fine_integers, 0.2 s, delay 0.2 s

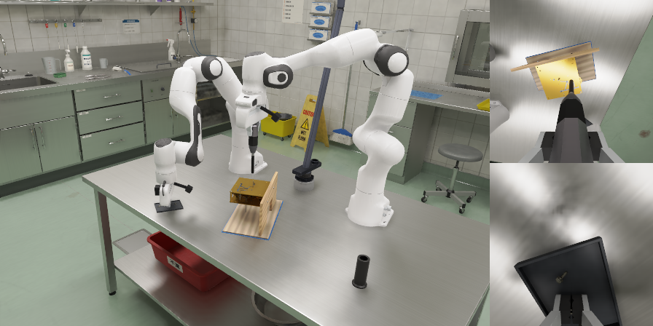R 590 -302 16, -1 4 -100, 71 70 2, 2. L 431 31 393, -1 1 -100, 97 26 -1, 33. Camera 1508 967 858, -68 -62 -39, -68 73 3
59027,-30155,1575,-12065,-28758,-560,190,43071,3139,39346,-19065,-24791,-36,3262

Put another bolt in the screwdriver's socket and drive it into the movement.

59023,-30136,1775,-12083,-28745,-581,35,43070,3121,39446,-19073,-24786,-36,2
